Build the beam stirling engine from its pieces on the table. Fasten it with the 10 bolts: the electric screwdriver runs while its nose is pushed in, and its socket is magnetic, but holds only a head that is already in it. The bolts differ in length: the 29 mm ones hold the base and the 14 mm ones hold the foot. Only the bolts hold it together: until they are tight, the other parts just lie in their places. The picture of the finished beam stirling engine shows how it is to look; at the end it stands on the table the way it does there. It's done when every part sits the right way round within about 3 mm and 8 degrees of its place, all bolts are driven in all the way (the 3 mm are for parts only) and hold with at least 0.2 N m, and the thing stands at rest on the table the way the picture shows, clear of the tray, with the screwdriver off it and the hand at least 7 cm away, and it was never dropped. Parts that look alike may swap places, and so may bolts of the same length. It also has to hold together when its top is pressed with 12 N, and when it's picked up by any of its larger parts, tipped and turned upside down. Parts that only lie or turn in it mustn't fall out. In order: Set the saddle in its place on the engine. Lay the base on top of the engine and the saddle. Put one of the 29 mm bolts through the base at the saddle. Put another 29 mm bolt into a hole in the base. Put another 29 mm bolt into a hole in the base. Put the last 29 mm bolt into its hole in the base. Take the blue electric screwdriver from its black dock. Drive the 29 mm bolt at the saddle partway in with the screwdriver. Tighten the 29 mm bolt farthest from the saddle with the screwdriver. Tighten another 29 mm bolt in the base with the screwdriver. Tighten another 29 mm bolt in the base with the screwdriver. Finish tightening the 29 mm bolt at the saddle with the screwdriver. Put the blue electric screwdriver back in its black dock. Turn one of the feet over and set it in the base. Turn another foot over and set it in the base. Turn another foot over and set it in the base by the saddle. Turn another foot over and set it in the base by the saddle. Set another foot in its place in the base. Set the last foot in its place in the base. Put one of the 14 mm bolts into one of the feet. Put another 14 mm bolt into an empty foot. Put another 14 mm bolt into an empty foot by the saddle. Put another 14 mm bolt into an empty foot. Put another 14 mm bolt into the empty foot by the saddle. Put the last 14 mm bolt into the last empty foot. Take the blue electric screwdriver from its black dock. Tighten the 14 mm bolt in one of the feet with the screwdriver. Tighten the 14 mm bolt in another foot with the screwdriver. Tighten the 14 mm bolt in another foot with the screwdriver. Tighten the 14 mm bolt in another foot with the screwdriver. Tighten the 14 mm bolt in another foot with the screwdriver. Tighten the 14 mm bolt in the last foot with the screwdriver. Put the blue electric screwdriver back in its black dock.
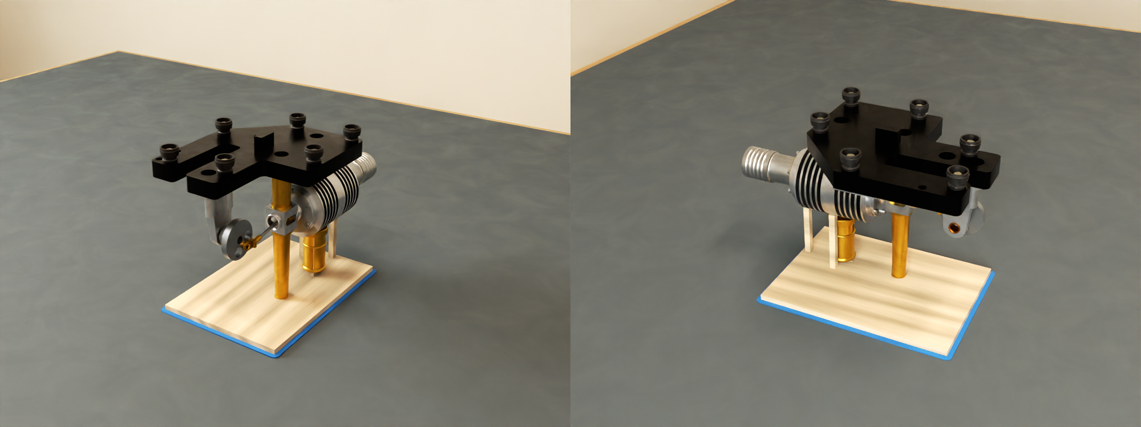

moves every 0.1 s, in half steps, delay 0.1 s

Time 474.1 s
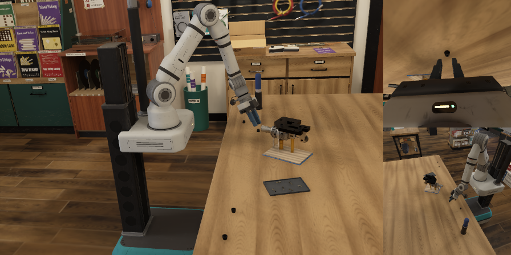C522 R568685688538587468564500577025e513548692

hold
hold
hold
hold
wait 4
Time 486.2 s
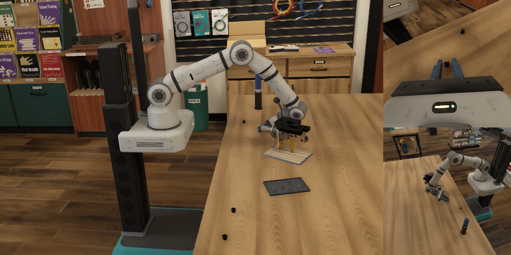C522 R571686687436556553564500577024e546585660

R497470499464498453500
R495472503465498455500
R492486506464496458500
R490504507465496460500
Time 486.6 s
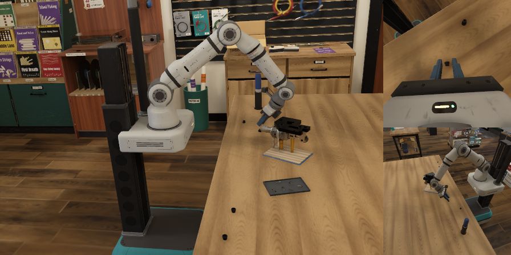C522 R570681687458584535563499578024e533563667

R495518503469498462500
R499522498476498468500
R501522497481498474500
R502518499484498479500
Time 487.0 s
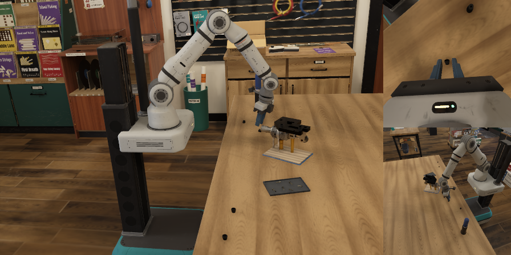C522 R569684688481597515561500579024e524553674

R500512500488500486500
R502508499493500490500
hold
R500500500
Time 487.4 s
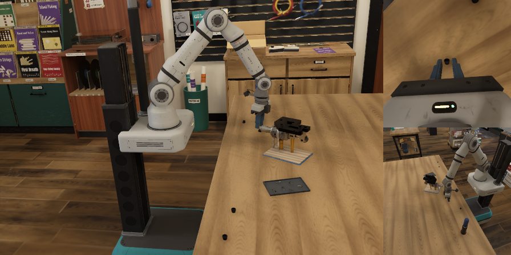C522 R569687688492600506561500579024e522552676

hold
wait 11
R500502500
R499510498
R501516497
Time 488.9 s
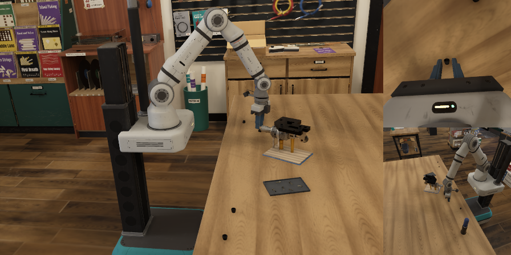C522 R569687688493600506561500580024e522552677

R501520497
R502518499
R500514500
R498508501
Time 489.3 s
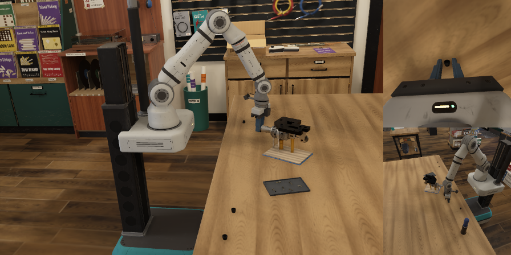C522 R570691687493600506561500580024e524554677

R497504499
hold
hold
R500500500500500500476
hold
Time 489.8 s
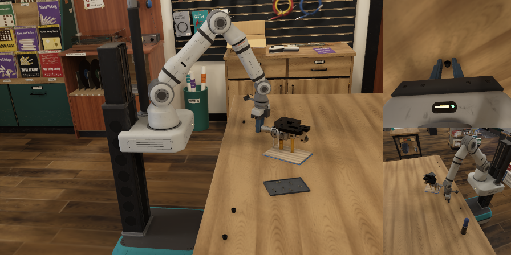C522 R569692687493600506561500580024e525555677

hold
hold
R500498500
hold
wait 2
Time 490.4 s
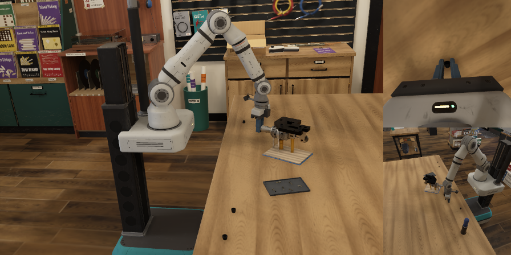C522 R569692687493600506561500580015e525554677

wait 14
R500494500
R498482501
R497470499501504502500
R497460495506512506500
R499450485512524514500
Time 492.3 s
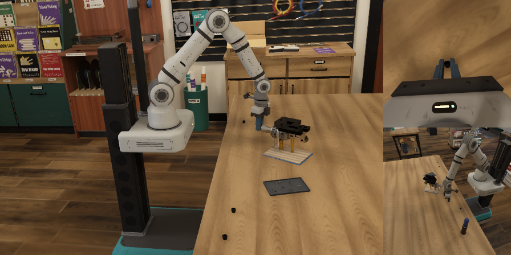C522 R569689687493600506561500579015e523553676

R499438473520538521500
R500432466528548526500
R503432462532550526500
R503438460535550522500
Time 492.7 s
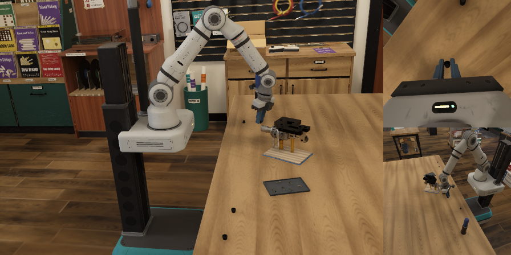C522 R569677683483596522579500562015e519549668

R504442452537552519500
R506446447538552516500
R510450442539552513500
R512454442540552508500
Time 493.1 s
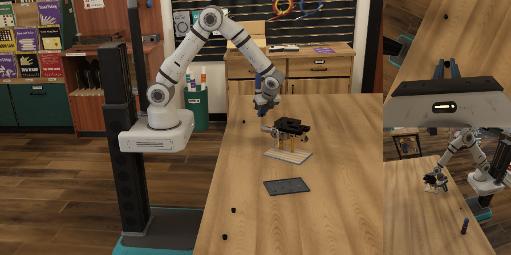C522 R570664673484584552596500529015e517548655

R513456439541552505500
R514460436541550501500
R516468432540550499500
R517474425540552495500
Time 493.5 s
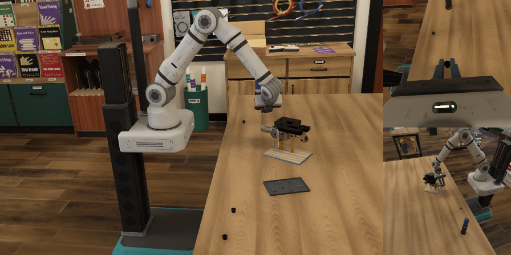C522 R573655661505565576600501493015e513548641

R517480421540552490500
R518482418538550487500
R518484418536548483500
R516486424532546483500
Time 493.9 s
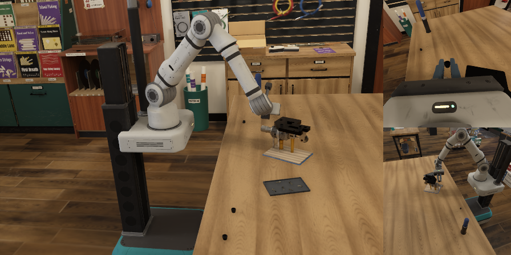C522 R577650644537541583591502458015e510552628

R513490434527542483500
R509498450522532486500
R506508465512520489500
R503516480506512494500
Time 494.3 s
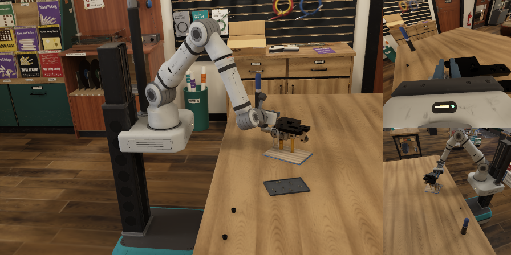C522 R580648630564519575576504435015e508557618

R501518493
R498514501
hold
hold
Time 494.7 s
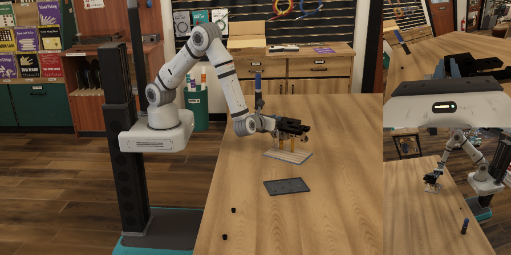C522 R580651628568515572572504431015e509560615

R500500500
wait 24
R498502501
hold
R500502500
